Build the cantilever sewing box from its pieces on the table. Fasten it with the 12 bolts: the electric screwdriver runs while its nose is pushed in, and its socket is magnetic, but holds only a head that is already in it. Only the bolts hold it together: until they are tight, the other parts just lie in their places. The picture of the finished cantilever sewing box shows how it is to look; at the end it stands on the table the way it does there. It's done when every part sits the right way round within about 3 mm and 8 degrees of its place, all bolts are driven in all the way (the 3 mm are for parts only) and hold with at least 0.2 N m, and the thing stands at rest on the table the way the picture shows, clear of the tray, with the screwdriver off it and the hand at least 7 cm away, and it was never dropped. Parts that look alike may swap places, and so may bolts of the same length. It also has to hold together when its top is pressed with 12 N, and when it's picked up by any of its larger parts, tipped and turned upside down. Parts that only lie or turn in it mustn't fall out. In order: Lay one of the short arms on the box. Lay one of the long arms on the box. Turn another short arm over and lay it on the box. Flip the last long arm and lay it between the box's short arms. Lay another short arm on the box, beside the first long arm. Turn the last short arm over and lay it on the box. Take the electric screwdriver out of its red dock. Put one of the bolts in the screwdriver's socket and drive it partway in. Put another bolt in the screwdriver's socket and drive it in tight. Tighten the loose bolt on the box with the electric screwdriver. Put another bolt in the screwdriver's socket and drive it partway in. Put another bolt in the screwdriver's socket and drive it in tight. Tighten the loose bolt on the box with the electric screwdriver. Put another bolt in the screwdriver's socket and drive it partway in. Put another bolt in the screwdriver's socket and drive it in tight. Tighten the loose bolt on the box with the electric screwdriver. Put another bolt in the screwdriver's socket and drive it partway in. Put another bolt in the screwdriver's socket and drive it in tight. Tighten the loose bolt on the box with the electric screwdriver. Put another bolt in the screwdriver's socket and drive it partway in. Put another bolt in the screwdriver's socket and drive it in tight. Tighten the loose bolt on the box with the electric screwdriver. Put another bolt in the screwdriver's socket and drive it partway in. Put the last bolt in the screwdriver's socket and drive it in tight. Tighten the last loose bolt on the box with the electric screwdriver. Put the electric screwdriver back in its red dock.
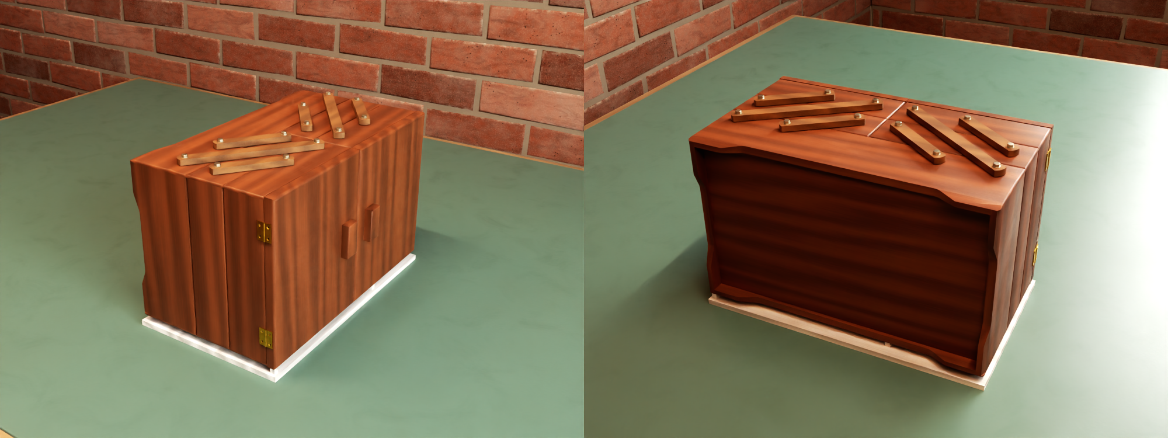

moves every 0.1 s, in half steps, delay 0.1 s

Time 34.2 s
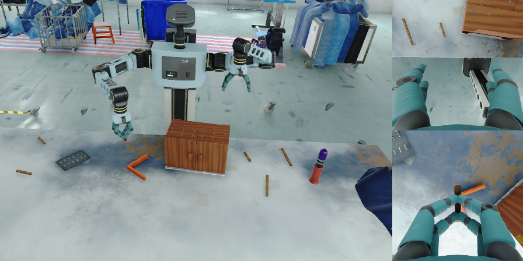C534 R426723564503600498586498551000t519495629i519506630m481506629r481494629e389675630 L563679614500600501400500500112t519566631i519434631m481434631r481566631e609659664

R570442506500490500500
R582446507500488500500
R592454505500488500500
R598462508500486500500
R602472508500486498500
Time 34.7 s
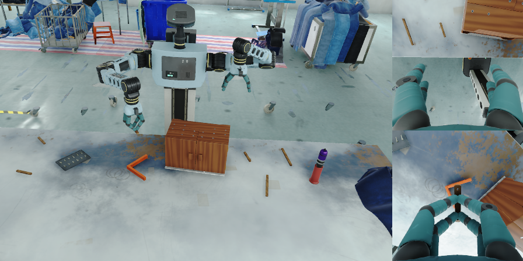C534 R442712564503600499582498558000t519495629i519506630m481506629r481494629e399671625 L563679614500600501400500500112t519566631i519434631m481434631r481566631e609659664

R606482508500486498500
R608490509500488498500
R609494511500488500500
R610496509500488500500
R610498509500488500500
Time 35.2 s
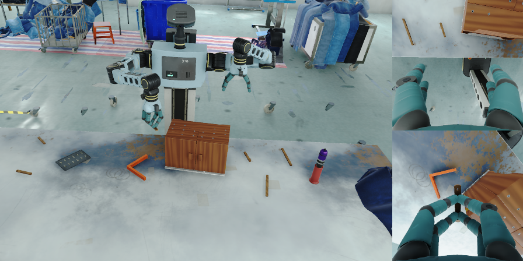C534 R465708566503600500576498565000t519495629i519506630m481506629r481494629e415668620 L563679614500600501400500500112t519566631i519434631m481434631r481566631e609659664

R608500509498488498500
R604502508498488498500
R580510506498490498500
R552518506498492500500
R526520504498494500500
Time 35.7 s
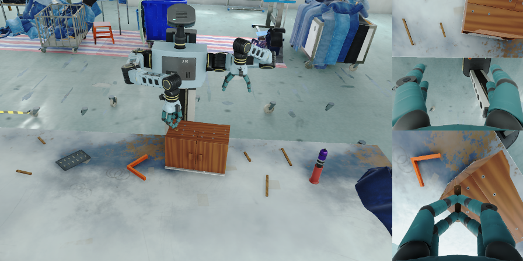C534 R486709567503600500570497571000t519495629i519506630m481506629r481494629e432668619 L563679614500600501400500500112t519566631i519434631m481434631r481566631e609659664

hold
hold
hold
hold
hold
hold
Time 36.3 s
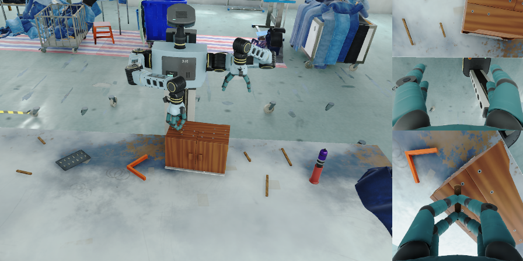C534 R488712567503600500569498573000t519495629i519506630m481506629r481494629e433668619 L563679614500600501400500500112t519566631i519434631m481434631r481566631e609659664

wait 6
R501506508
R507514519
R507522519
R503522514
R499516508
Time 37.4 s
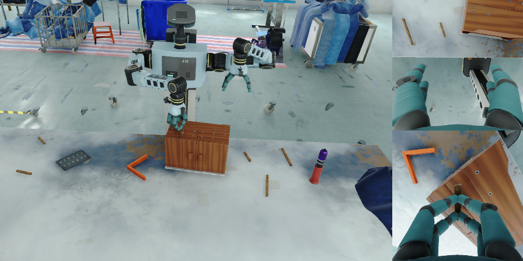C534 R490714569503600499569498573000t519495629i519506630m481506629r481494629e432670619 L563679614500600501400500500112t519566631i519434631m481434631r481566631e609659664

hold
hold
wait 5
R498500504
hold
R496502504
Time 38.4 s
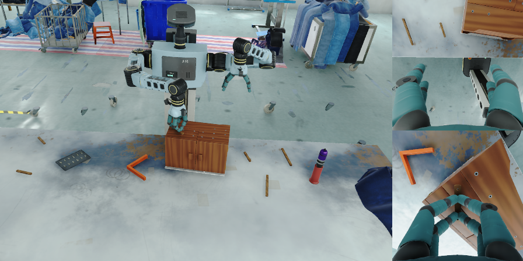C534 R490716569503600500569498573000t519495629i519506630m481506629r481494629e432671619 L563679614500600501400500500112t519566631i519434631m481434631r481566631e609659664

R496504504
hold
R498504502
hold
hold
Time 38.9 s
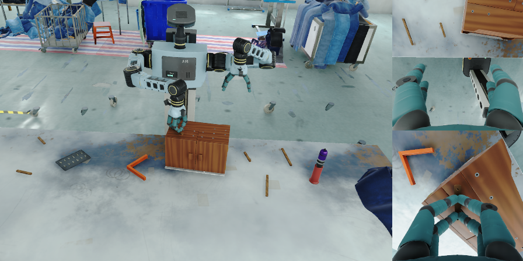C534 R489717569503600500569498573000t519495629i519506630m481506629r481494629e431671619 L563679614500600501400500500112t519566631i519434631m481434631r481566631e609659664

Rt500522486i500467475m500469477r500532476
Rt500511493i500480487m500481488r500519488
Rt500497500i500500498m500500499r500499499
Rt500490502i500509501m500509502r500490502
Ri500510502
Ri500508502
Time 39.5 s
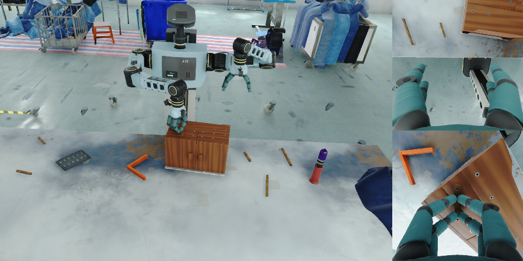C534 R489717569503600500569498573008t519487631i519512630m481512630r481488630e431671619 L563679614500600501400500500112t519566631i519434631m481434631r481566631e609659664

hold
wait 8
Ri500501500m500501500
R498488504
R500472504t500499500i500501500m500501500r500499500
R500460504m500501500
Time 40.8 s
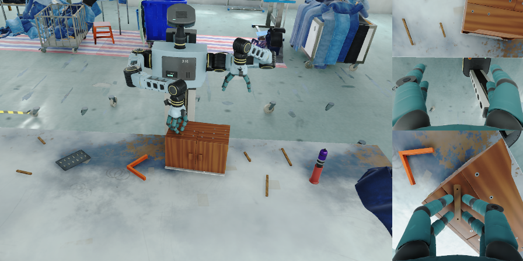C534 R489715569503600500569498573015t519484631i519516631m481516631r481485631e431670619 L563679614500600501400500500112t519566631i519434631m481434631r481566631e609659664

R500456502r500499500
R500466502
hold
R498492504
hold
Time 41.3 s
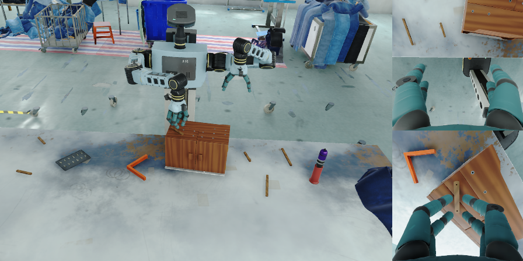C534 R490709569503600500569498573016t519484631i519516631m481516631r481484631e433667619 L563679614500600501400500500112t519566631i519434631m481434631r481566631e609659664

hold
hold
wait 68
B500506493
B500517481
B500530466
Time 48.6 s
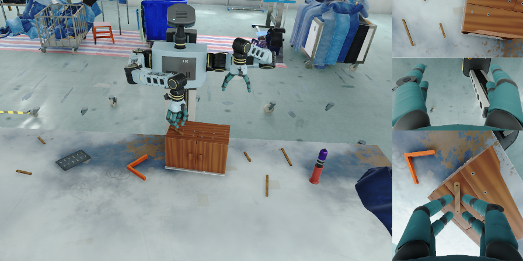C534 R488709569504600500571498571016t519484631i519516631m481516631r481484631e434667621 L563679612500600501400500503112t519566631i519434631m481434631r481566631e611659661

B501540454
B501548446
B501553441
B502553440
B502550443
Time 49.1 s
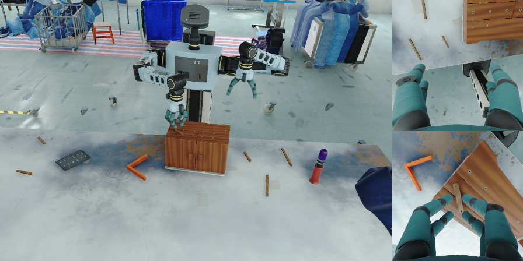C534 R488709569503600499583498555016t519484631i519516631m481516631r481484631e444667630 L570679596500600501403500523112t519566631i519434631m481434631r481566631e625659634

B501543451
B500534462
B500522475
hold
hold
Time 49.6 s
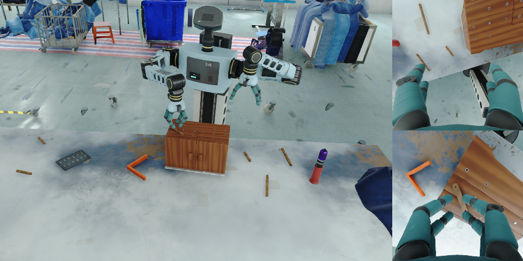C534 R487709569503600499589498545016t519484631i519516631m481516631r481484631e450667636 L572679586500600501406499535112t519566631i519434631m481434631r481566631e631658617

hold
hold
hold
hold
hold
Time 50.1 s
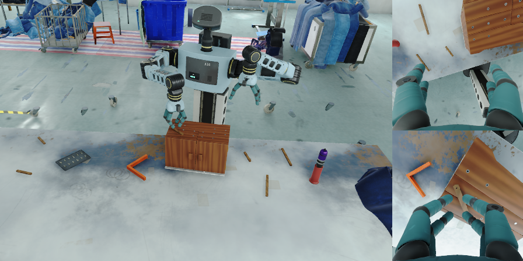C534 R487709569503600499589498545016t519484631i519516631m481516631r481484631e450667635 L572679586500600501406500534112t519566631i519434631m481434631r481566631e631659618

hold
hold
hold
hold
hold
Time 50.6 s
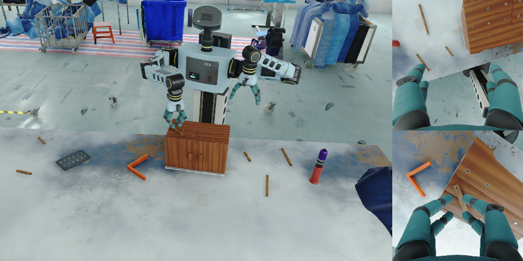C534 R487709569503600499589498545016t519484631i519516631m481516631r481484631e450667635 L571679586500600501406500534112t519566631i519434631m481434631r481566631e631659617

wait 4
L500500502t500497500i500503500m500503500r500497500
L504512494t500495502i500508503m500508503r500492503
L509528483500498500500t500487504i500521505m500521505r500479505
L521550466500496500500t500478504i500535504m500535504r500465504
L530568450t500472502i500543500m500543500r500457500
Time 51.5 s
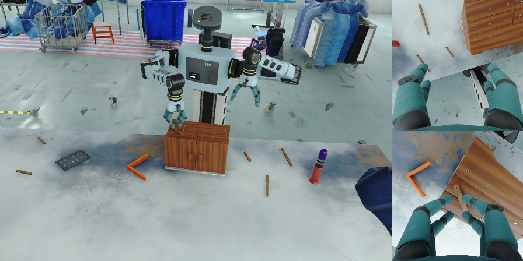C534 R487709569503600498589498545016t519484631i519516631m481516631r481484631e450667635 L572682584500600502406500534094t519557634i519447635m481447635r481553635e632660618

L537582439498494500500t500478500i500534497m500534497r500466497
L542590431498494500500t500480496i500528490m500528490r500472490
L540594429498494500500t500508496i500480496m500480496r500520496
L540594427498494500500t500507498i500480500m500480500r500520500
L538596427496494500500t500501498i500486500m500486500r500514500
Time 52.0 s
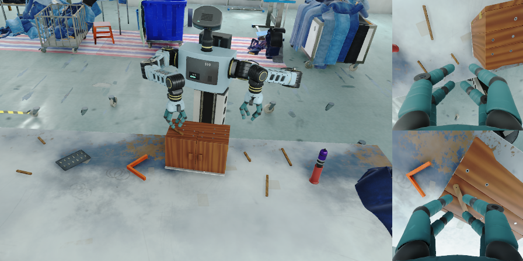C534 R487709569503600498589498545016t519484631i519516631m481516631r481484631e450667635 L580700570500600502405499530041t519534632i519477632m481477632r481523632e634666619

L540596429496494500500t500497499i500495499m500495499r500505499
L540598431496494498500t500501499i500495499m500495499r500505499
L540600431498494498500t500499500i500500499m500500499r500500499
L542602431498494500500i500501500m500501500r500499500e482508476
L542602429496494500500t500497500i500503500m500503500r500497500
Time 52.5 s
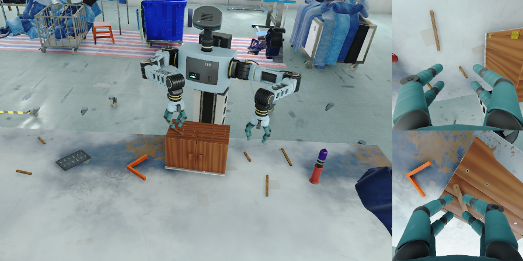C534 R487709569503600498589498545016t519484631i519516631m481516631r481484631e450667635 L588721555500600503403499526051t519534631i519466631m481466631r481534631e631669616

L544600427496494500500t500495500i500505500m500505500r500495500
L542598427496494500500t500491500i500508500m500508500r500492500
L542596427496494500500t500497499i500504499m500504499r500496499
L540596427496494500500t500489497i500517496m500517496r500483496
L537592433496494500500t500482494i500528490m500528490r500472490
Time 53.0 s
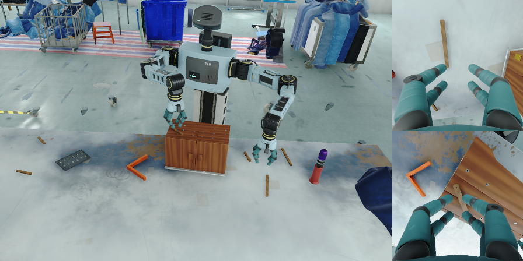C534 R487709569503600498589498545016t519484631i519516631m481516631r481484631e450667635 L597742539500600503402499522037t519526631i519473631m481473631r481527631e623673607

L533586444t500477491i500534484m500534484r500466484
L523574462494496498500t500480492i500528486m500528486r500472486
L514558481t500484493i500521488m500523487r500477487
L505538492t500486495i500516492m500521489r500479489
Lt500487496i500515493m500519490r500481490
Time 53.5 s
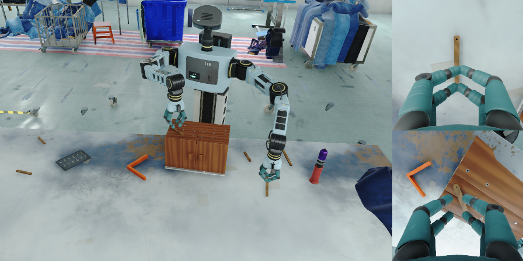C534 R487709569503600498589498545016t519484631i519516631m481516631r481484631e450667635 L603759530500600502402500519000t519508626i519499623m481495625r481505625e614680601

L498504502498500500500t500508505i500485508m500488506r500512506
hold
L500498504
hold
hold
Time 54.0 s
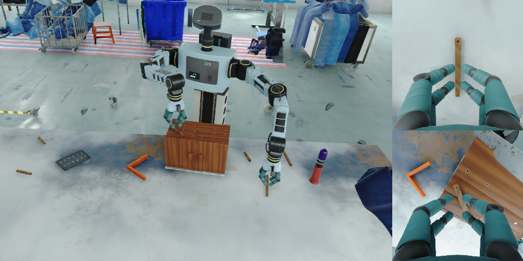C534 R487709569503600499589498545016t519484631i519516631m481516631r481484631e450667635 L603760529500600501402500519014t519516631i519485631m481485631r481515631e614680601

hold
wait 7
L500506506
L501518512
L501528514
L501530512
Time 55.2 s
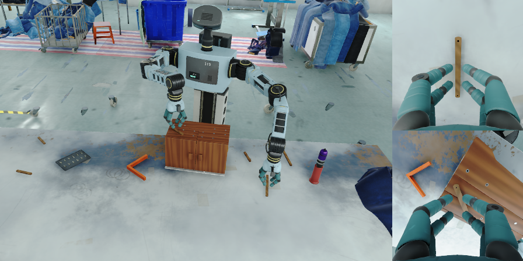C534 R487709569503600499589498545016t519484631i519516631m481516631r481484631e450667635 L603762530500600501402500519016t519516631i519484631m481483631r481517631e614681601

L499522508
hold
hold
hold
hold
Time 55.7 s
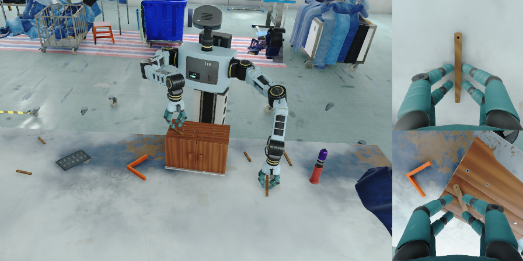C534 R487709569503600499589498545016t519484631i519516631m481516631r481484631e450667635 L603766531500600501402500519016t519516631i519484631m481483631r481517631e614682601

L500498502
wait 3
Lt500495500i500505500m500505500r500495500
Lm500506500
Lt500495500i500506500r500494500
Lt500495500i500506500m500506500r500494500
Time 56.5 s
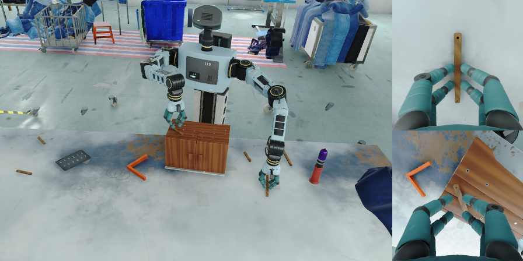C534 R487709569503600499589498545016t519484631i519516631m481516631r481484631e450667635 L603766531500600501402500519008t519512631i519488632m481488631r481513631e614682601

Lt500499500i500501500m500501500r500497500
Lt500494497i500510496m500510496r500491496
Li500510495
hold
Lt500497499i500506497m500506497r500494497
Lt500496499i500506497m500506497r500493497
